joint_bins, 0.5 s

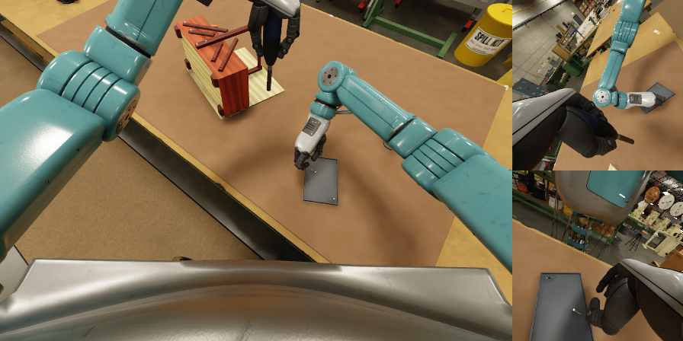R joints 58 15 -55 55 82 -104 -94, 435 -141 811, -19 -17 -97, -67 74 0, 5, tips 18 33 106, 18 62 107, 6 44 74. L joints 75 1 -37 67 67 -91 -43, 557 -29 1067, 10 -4 -99, -2 100 -4, 24, tips 19 -17 125, 25 -58 126, 6 -55 125. Torso joints 317. Base. Camera 129 1 1353, 46 1 -89, 2 -100 0

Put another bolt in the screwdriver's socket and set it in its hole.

132 121 114 112 131 133 111 13 128 128 128 128 128 128 128 128 128 126 126 126 127 128 130 124 25 128 128 128 128 128 128 128 128 128 129 128 128 128
